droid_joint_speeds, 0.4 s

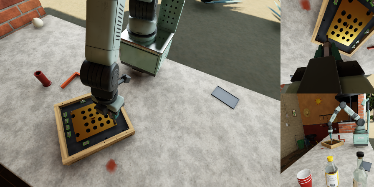R joints -12 37 0 109 0 34 14, 455 66 180, 1 0 -100, -3 -100 0, 29. Camera 604 231 644, -51 -19 -84, -44 89 6

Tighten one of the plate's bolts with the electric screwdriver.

[-0.01, 0.00, 0.00, 0.01, 0.00, 0.00, 0.01, 1.00]
